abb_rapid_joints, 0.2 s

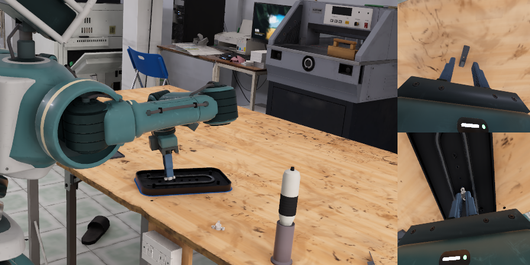R joints 95 14 -103 96 -95 80 -71, 446 -10 41, 14 -6 -99, -43 -90 0, 9. L joints 65 77 -64 56 84 -89 -40, 402 659 45, 0 0 -100, 30 95 0, 40. Torso joints 275. Base. Camera -483 -1134 592, 65 71 -28, 75 -66 6
T_ROB_R: MoveAbsJ [94.8,13.7,-103.3,96.4,-95.3,80.5,-71.4], vmax, fine, tool0;
T_ROB_R: g_MoveTo 9.5;
T_ROB_L: MoveAbsJ [65.5,76.9,-63.8,55.9,84.2,-88.9,-40.0], vmax, fine, tool0;
T_ROB_L: g_MoveTo 39.6;
Set_torso [274.5];
Set_base [0.0,0.0,0.0];

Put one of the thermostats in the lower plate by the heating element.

T_ROB_R: MoveAbsJ [94.6,13.5,-103.5,96.1,-95.3,80.5,-71.6], vmax, fine, tool0;
T_ROB_R: g_MoveTo 0.0;
